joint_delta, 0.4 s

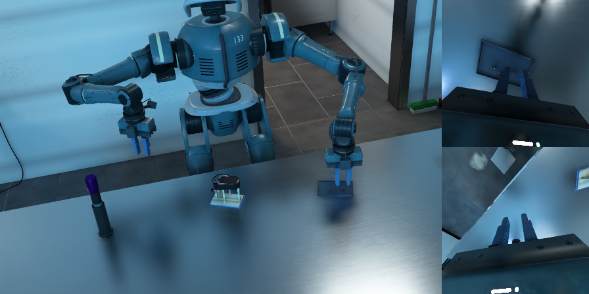R joints 65 75 -56 120 -91 101 -105, 372 -337 172, 0 0 -100, 52 85 0, 26. L joints 72 40 -81 70 -102 83 -162, 556 285 32, -1 0 -100, 21 98 0, 24. Torso joints 338. Base. Camera 1921 -257 1130, -84 10 -54, 18 98 -10

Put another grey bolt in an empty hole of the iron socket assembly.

L494499501501496494541488 B500500500
